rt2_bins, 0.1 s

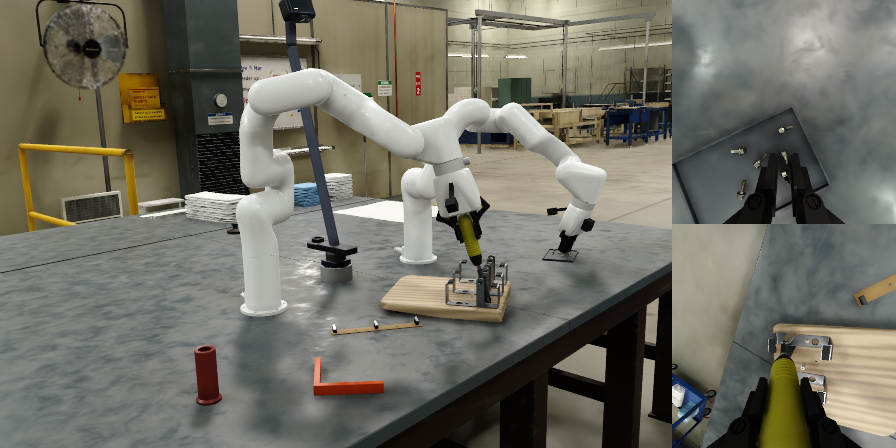R 509 -35 220, 25 12 -96, -87 -42 -28, 33. L 407 696 33, -34 3 -94, 11 99 -1, 14. Camera 1361 -1286 538, -71 68 -19, 69 72 -4

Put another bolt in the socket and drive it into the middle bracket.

0 128 128 128 128 128 128 255 129 129 132 127 122 133 216
